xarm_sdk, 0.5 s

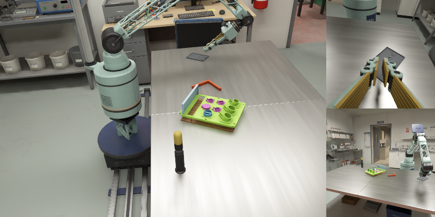R 549 -427 836, -44 67 -59, 84 54 -2, 11. Base. Camera -1257 -1310 1708, 66 49 -57, 55 -83 -9
arm.set_servo_cartesian([549.4, -426.5, 836.1, -178.2, -53.6, 121.3])
arm.set_gripper_position(55)
base.move(0.0, 0.0, 0.0)

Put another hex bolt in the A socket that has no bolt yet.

arm.set_servo_cartesian([560.7, -417.1, 799.1, -180.0, -54.9, 122.4])
base.move(-0.2, -0.1, 0.0)
